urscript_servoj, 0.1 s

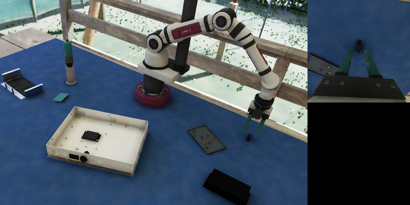R joints -91 52 82 -15 54 78, -8 481 37, 2 1 -100, -1 100 1, 36. Camera 969 546 768, -71 -39 -58, -54 84 9
servoj([-1.5965, 0.9045, 1.4272, -0.2630, 0.9360, 1.3563])
rq_move(141)

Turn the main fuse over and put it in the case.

servoj([-1.6028, 0.9124, 1.4218, -0.2605, 0.9355, 1.3600])
